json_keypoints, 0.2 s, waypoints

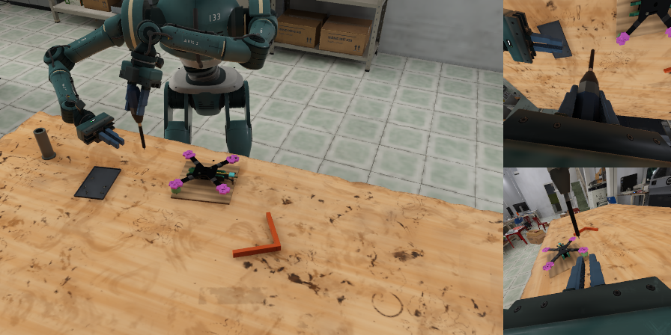R 459 -238 144, 57 80 -19, 82 -58 1, 10. L 507 -152 293, 37 -26 -89, 58 82 0, 34. Base. Camera 1518 139 905, -77 3 -63, 3 100 0
{"right": {"points": [390.4, -333.7, 167.0, 446.4, -229.0, 143.6, 471.1, -246.6, 144.1]}, "left": {"points": [462.6, -120.3, 399.8, 522.4, -129.8, 292.7, 491.1, -174.2, 292.9]}, "base": [0.0, 0.0, 0.000]}

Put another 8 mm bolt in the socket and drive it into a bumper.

{"right": {"points": [393.2, -350.5, 200.9, 445.1, -250.1, 157.9, 470.0, -266.3, 160.5]}, "left": {"points": [475.5, -73.2, 388.1, 525.2, -96.4, 280.9, 513.6, -112.7, 280.9]}, "base": [0.0, -0.1, 0.000]}
